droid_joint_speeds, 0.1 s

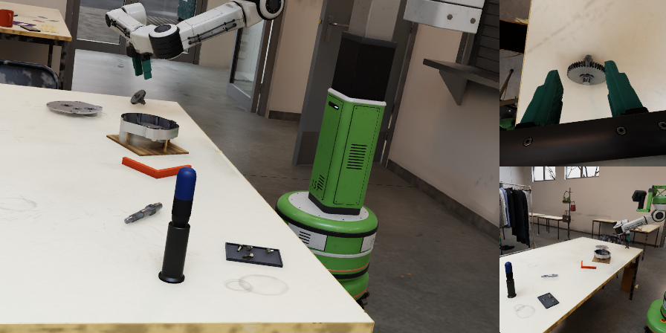R joints -20 63 86 96 -82 -94 -100, 653 -275 117, -29 -13 -95, -41 91 0, 50. Torso joints 416. Base. Camera 1094 2284 553, -33 -91 -27, -94 29 17

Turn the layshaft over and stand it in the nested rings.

[0.04, -0.13, -0.15, -0.67, -0.48, -0.16, 0.80, 0.47, 0.000, 0.000, 0.000, 0.00]
